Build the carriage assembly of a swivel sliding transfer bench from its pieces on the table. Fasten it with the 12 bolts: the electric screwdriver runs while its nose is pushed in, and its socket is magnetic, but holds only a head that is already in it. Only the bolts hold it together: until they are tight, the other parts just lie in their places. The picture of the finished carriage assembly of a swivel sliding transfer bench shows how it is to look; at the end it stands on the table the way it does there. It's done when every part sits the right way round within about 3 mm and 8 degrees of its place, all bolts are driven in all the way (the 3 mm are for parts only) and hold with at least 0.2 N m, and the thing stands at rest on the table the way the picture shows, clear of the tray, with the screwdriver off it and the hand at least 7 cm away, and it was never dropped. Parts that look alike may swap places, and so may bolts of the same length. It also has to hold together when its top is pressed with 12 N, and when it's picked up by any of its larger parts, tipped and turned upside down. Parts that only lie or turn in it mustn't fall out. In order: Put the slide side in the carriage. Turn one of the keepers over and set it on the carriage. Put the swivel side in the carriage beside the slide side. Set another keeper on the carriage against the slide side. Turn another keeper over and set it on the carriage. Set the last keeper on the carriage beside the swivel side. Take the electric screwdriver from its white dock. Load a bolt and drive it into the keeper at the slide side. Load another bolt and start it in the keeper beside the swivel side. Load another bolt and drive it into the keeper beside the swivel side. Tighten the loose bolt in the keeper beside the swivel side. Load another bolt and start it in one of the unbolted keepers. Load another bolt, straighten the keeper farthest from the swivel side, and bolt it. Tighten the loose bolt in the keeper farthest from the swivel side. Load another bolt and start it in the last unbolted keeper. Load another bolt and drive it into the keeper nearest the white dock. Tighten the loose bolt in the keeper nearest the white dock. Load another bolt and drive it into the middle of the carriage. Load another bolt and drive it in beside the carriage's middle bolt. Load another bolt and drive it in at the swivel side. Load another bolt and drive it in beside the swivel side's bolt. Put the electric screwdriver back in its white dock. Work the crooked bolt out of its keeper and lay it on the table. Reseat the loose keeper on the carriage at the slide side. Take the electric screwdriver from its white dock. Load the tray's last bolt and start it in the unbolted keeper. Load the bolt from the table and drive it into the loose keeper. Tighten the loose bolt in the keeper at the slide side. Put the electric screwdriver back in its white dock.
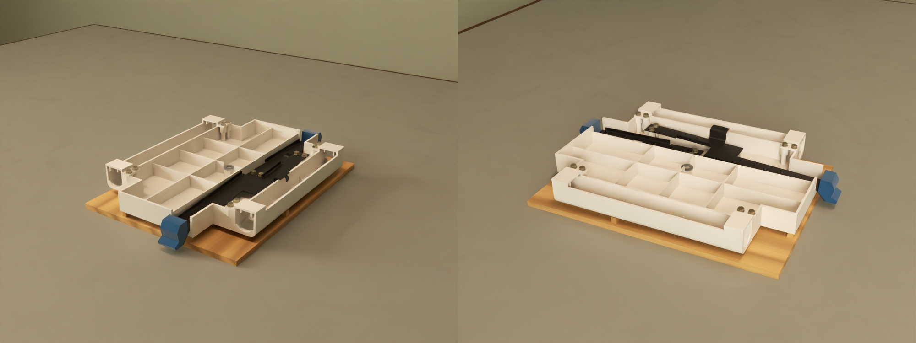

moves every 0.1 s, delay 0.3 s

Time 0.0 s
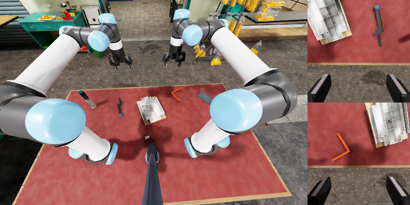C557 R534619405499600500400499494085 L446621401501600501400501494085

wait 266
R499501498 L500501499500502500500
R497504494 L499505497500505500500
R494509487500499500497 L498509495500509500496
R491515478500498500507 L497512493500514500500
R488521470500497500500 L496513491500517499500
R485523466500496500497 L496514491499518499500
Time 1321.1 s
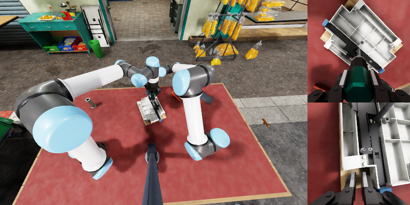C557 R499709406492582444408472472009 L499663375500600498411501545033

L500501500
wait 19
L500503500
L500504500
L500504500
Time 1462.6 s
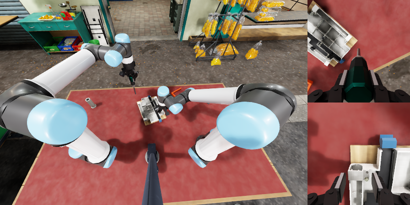C557 R520702358506600503407507463043 L458642397500600498410501545033

hold
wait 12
R500501500500500500497
hold
hold
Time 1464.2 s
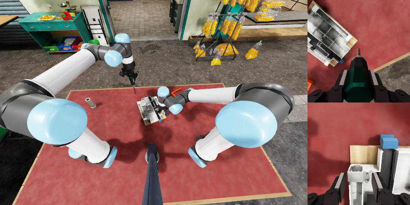C557 R520703358506600503407507463043 L458642397500600498410501545033

R500500500500500500460
hold
hold
hold
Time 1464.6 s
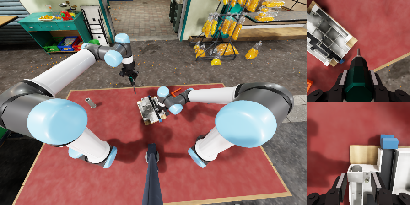C557 R520703358506600503407507463035 L458642397500600498410501545033

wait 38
R500501500
R500502500500500498500
R500502500501500496500
R500501500503500494500
R500501500503500493500
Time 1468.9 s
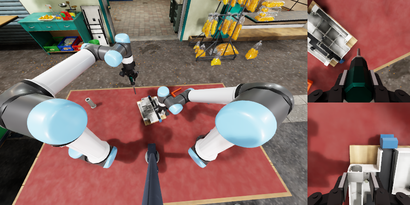C557 R520703358508600503407508463035 L458642397500600498410501545033

R500502500503500493500
R500502500503500493500
R500502500503500494500
R500502500503500494500
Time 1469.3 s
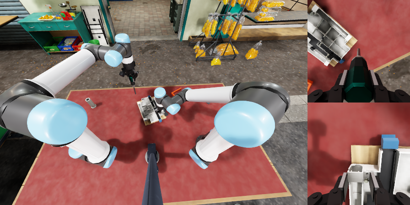C557 R519703358516599506408517464035 L458642397500600498410501545033

R500502500502500495500
R500502500502500495500
R500502500502499495500
R500502500502499495500
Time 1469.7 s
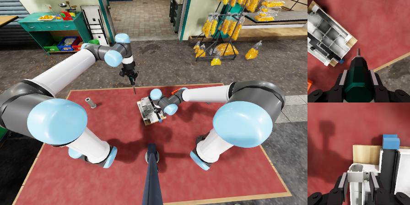C557 R519703358523597509410525465035 L458642397500600498410501545033

R500502500502500496500
R500502500502500496500
hold
R500503500501500498500
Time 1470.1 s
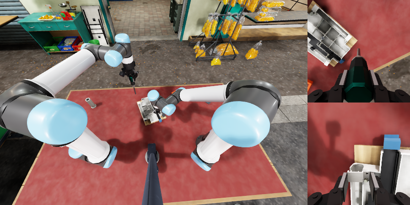C557 R519702358529595511411531465035 L458642397500600498410501545033

hold
hold
hold
hold
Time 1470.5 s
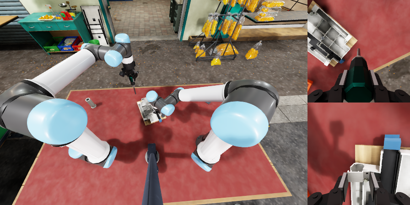C557 R519702358531594512412533466035 L458642397500600498410501545033

hold
hold
hold
hold
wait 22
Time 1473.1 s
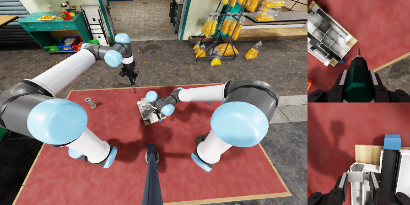C557 R519702358531594512412533466034 L458642397500600498410501545033

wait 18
R500503500500500499500
R500503500501500498500
R500502500501500497500
R500502500501499496500
R500502500502499496500
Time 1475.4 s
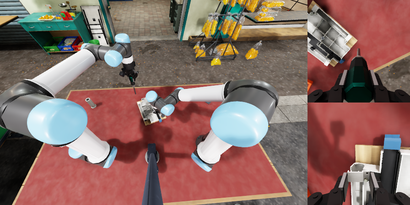C557 R519702358533594513413535466034 L458642397500600498410501545033

R500502500502500496500
R500502500502500496500
R500502500502500495500
R500502500502500495500
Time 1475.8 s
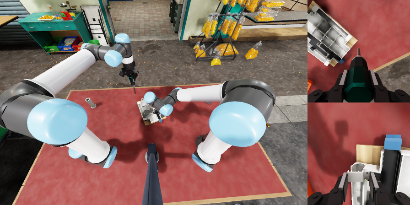C557 R519702358536592514414539466034 L458642397500600498410501545033

R500502500502500495500
R500502499502500496500
R500502500502500497500
hold
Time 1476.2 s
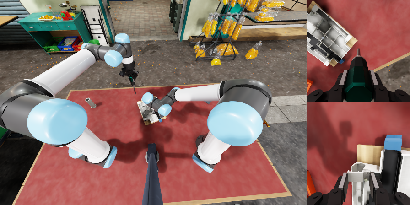C557 R519702358540590515416543467034 L458642397500600498410501545033

hold
R500502500501500498500
hold
hold
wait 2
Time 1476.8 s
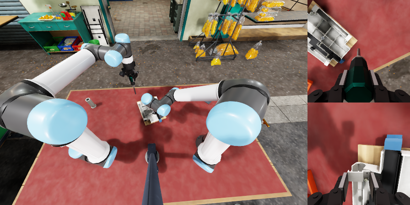C557 R518702358542589516417545467034 L458642397500600498410501545033

hold
hold
hold
hold
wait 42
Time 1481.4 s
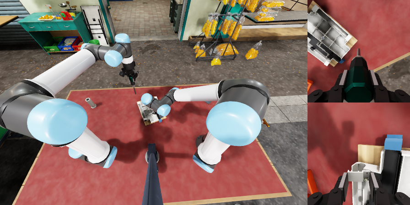C557 R518702358542589516417545467034 L458642397500600498410501545033

hold
hold
hold
hold
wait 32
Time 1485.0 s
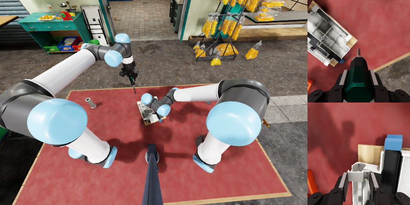C557 R518702358542589516417545467034 L458642397500600498410501545033

hold
hold
hold
hold
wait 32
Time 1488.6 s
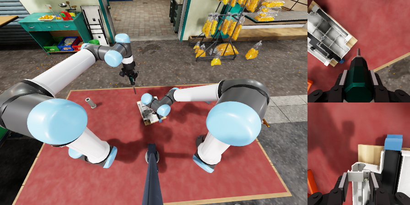C557 R518702358542589516417545467034 L458642397500600498410501545033

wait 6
R500502500501500498500
R500502500501500497500
R500502500502500496500
R500503500502500496500
hold
R500502500
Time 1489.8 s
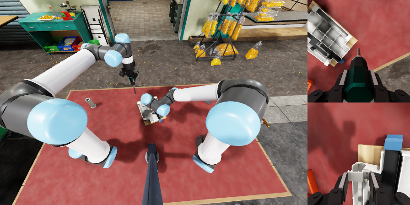C557 R518701357543589517417546468034 L458642397500600498410501545033

hold
hold
hold
hold
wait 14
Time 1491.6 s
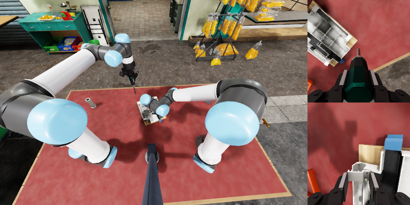C557 R518701357544588517418547468034 L458642397500600498410501545033

hold
hold
hold
hold
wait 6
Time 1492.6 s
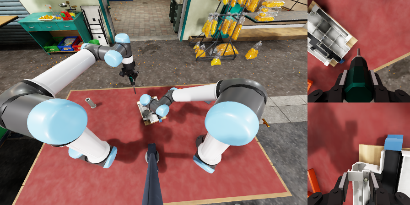C557 R518701357545588517418548468034 L458642397500600498410501545033

hold
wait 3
R500500500
hold
hold
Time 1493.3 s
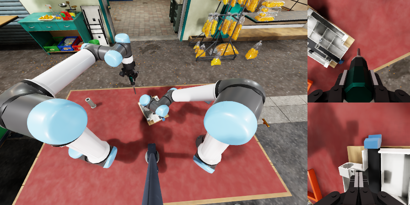C557 R518702357546587518419549468000 L458642397500600498410501545033

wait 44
R500499500
R500495499
R500500500
hold
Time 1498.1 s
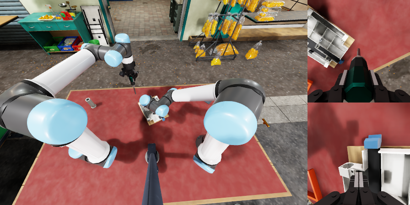C557 R518702357546587518419549468000 L458642397500600498410501545033

hold
hold
hold
hold
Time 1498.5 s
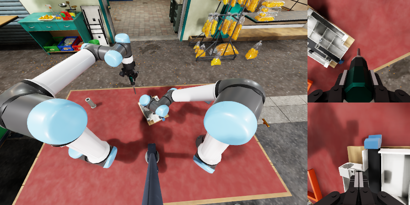C557 R518702357546587518419549468000 L458642397500600498410501545033

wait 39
R500498500
R500494500
R501491501499500502514
R504491502498499505508
R506493502496498509512
R507494504494497512500
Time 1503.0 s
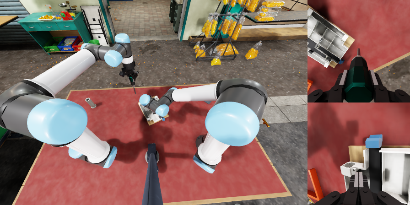C557 R519700358545588517418548468006 L458642397500600498410501545033

R508496505493497514522
R509498504493498515500
R509498503494498515511
R508497503494497515500
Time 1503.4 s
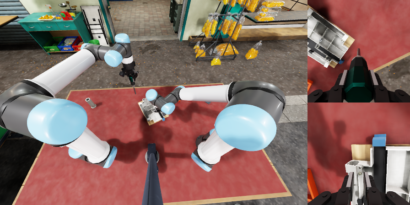C557 R522697359525596510412527461029 L458642397500600498410501545033

R507497503494497514505
R506498503495498510500
R504498502497499507500
R502499501
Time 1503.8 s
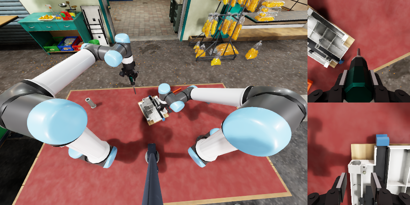C557 R525696361504600502410505456046 L458642397500600498410501545033

hold
R500500500
hold
hold
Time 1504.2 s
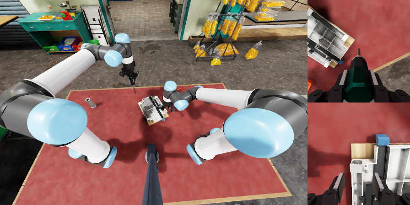C557 R526695361500600501410500456046 L458642397500600498410501545033

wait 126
L499499500
L495499499
L488498498
L477496497
L466495495
L458495494
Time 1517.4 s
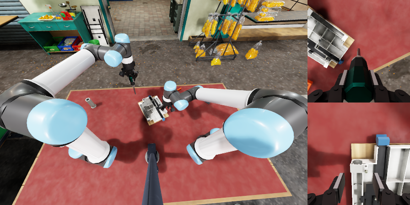C557 R526695361500600501410500456046 L456642397500600498410501544033

L454495493
L452493493
L451491493
L452490493
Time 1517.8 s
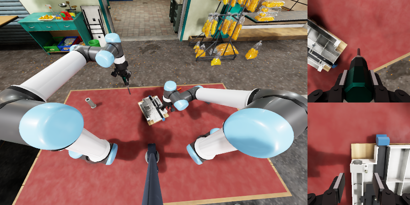C557 R526695361500600501410500456046 L441641395501600499411501545033

L453490493
L451491493
L452493493
L452494493
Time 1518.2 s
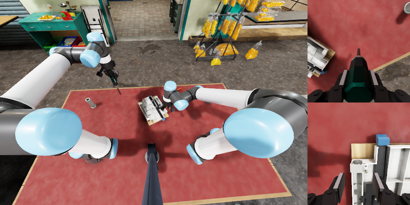C557 R526695361500600501410500456046 L419638392501600499410501545033

L453494494
L453492495
L452491495
L452491494
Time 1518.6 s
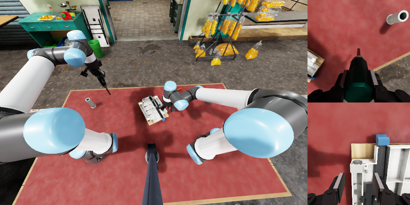C557 R526695361500600501410500456046 L397635389501600499410501545033

L453492494
L452492494
L454493494
L461499494
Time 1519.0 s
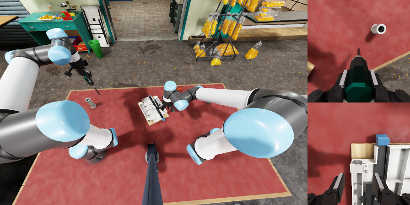C557 R526695361500600501410500456046 L376632387500600499410500545033

L469506495
L482511497
L494512499
L500508500
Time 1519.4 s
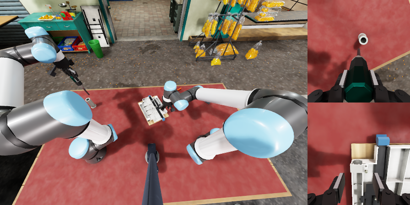C557 R526695361500600501410500456046 L356631384500600499411500545033

hold
hold
hold
hold
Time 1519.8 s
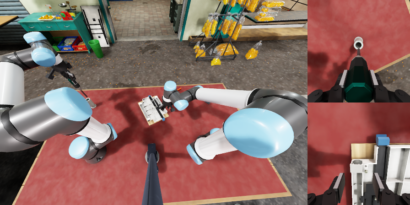C557 R526695361500600501410500456046 L354635384499600499410500544033

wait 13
L500501498
L499506495
L498513494
L498521494
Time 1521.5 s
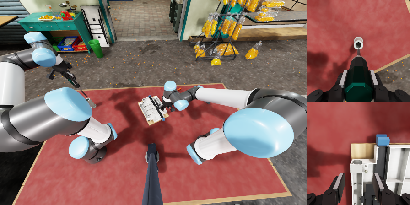C557 R526695361500600501410500456046 L355635383499600499410500545033

L498527496
L499531497
L500531498
L500529499
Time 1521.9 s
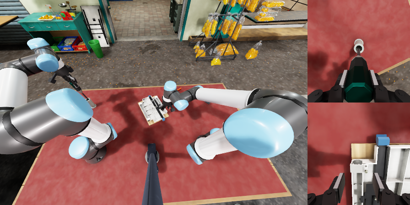C557 R526695361500600501410500456046 L354644381500600499410500545033

L500523500
L501517500
L501514500
L500514500
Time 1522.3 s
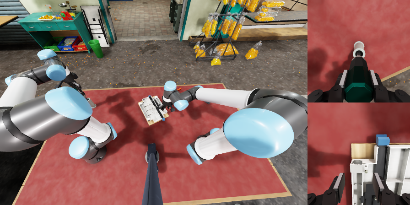C557 R526695361500600501410500456046 L354657381499600499410500545033

L500513500
L500511500
L499507500
hold
